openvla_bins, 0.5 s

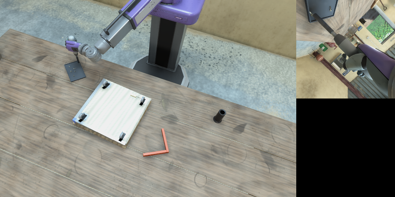R -448 -357 1310, -25 -80 54, -96 29 -2, 0, tips 35 66 101, 19 32 74, 6 29 74, -9 26 69, -20 27 70. Base. Camera 1107, 5 -53 -85

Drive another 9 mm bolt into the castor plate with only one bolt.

131 125 126 128 128 128 1 127 128 129 128 128 128 128 128 128 128 128 128 128 128 128 128 128 128
